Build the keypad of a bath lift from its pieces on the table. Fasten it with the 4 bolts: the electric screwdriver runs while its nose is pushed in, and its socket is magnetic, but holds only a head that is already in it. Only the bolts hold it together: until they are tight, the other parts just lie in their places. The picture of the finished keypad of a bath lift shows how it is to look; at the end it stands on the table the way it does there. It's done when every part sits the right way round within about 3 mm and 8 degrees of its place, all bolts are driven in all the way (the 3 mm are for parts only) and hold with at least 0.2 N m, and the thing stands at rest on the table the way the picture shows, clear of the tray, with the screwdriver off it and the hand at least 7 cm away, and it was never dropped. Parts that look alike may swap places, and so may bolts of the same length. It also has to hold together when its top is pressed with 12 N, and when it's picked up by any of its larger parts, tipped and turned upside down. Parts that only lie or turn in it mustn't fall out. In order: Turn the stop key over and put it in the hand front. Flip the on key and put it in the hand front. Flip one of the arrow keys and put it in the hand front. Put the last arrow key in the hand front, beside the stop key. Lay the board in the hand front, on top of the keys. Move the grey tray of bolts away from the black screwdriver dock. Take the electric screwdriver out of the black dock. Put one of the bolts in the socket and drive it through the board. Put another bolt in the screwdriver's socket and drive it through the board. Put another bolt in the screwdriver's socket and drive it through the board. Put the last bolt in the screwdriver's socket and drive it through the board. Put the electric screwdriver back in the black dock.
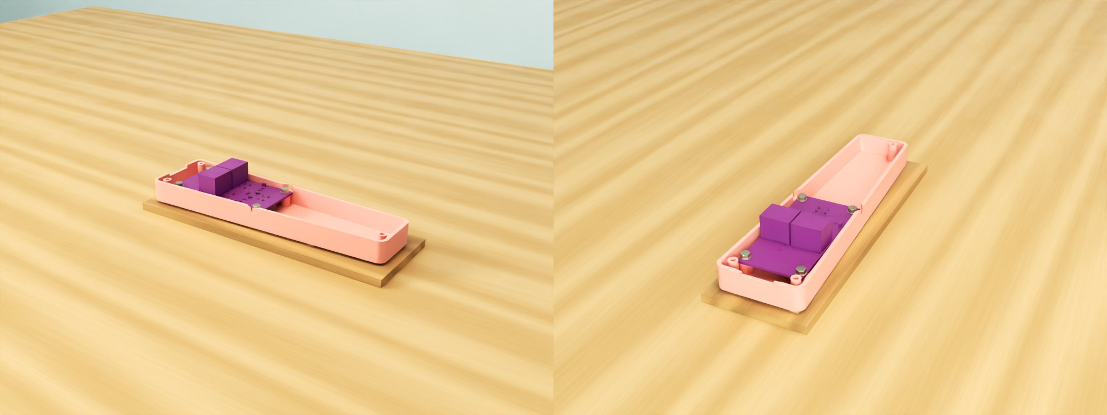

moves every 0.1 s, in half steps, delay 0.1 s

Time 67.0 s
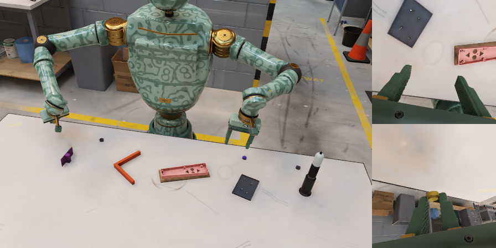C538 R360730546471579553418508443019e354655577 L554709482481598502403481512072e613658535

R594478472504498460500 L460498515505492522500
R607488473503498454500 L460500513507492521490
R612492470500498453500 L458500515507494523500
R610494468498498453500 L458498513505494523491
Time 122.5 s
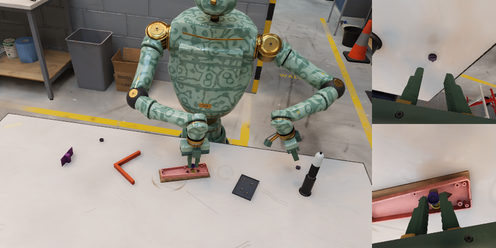C538 R518741483497600499598504518019e458686526 L630734495554584502501497600035e659671532

L536534498497508476500
L516536499497506488500
L504528499
L500516502
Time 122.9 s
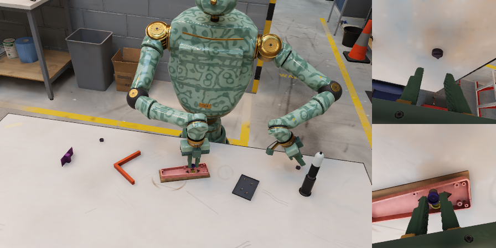C538 R518741483497600499598504518019e458687526 L635741495563577498505498600035e658675532

L500506502
L500502502500500500500
hold
L498500500
hold
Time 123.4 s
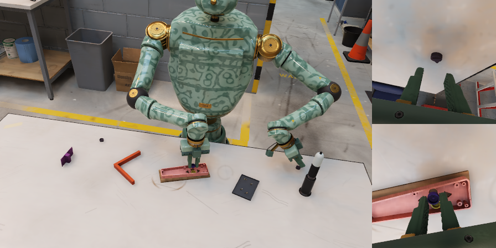C538 R518741483497600499598504518019e458686526 L635742495563577498505498600035e658675532

hold
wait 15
R498502502
R498506500
R498508500
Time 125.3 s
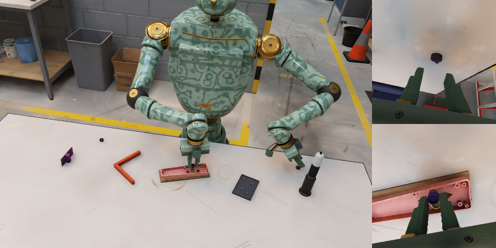C538 R518742484497600499598504518019e458687526 L635742495563577498505499600035e658675532

R500510502
R502510502
R502510500
R500506498
